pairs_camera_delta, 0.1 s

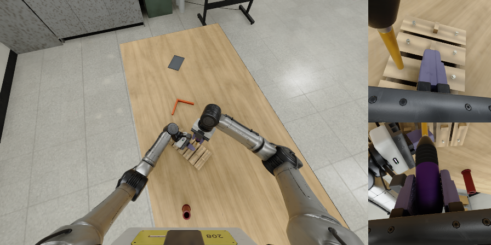R 72 79 660, -21 62 76, 83 52 -20, 31. L 49 157 790, 73 65 20, -59 75 -29, 0. Base. Head 0 69. Camera 1615, 0 -37 -93

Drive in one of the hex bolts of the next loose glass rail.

R: position x=+0 y=+1 z=-1 grip=-31 | L: position x=+0 y=+1 z=+0 | base forward=+0 left=+0 turn_left=+0.0
